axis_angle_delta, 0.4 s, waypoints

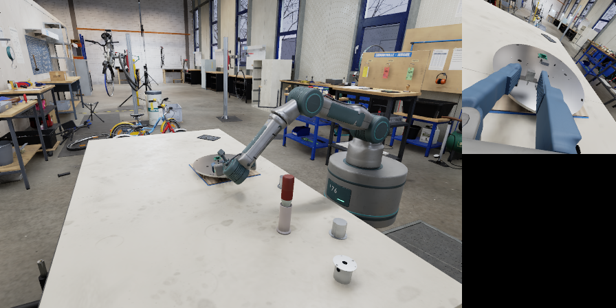R 663 -225 80, -16 -95 -26, -98 12 14, 33. Base. Camera 1075 826 530, -37 -87 -33, -92 39 1

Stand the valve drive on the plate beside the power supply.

position: 1.0 -2.6 -1.7; rotation: -0.66 -0.48 -0.58 13.4; gripper: 2.7
base: 0.0 0.0 0.0
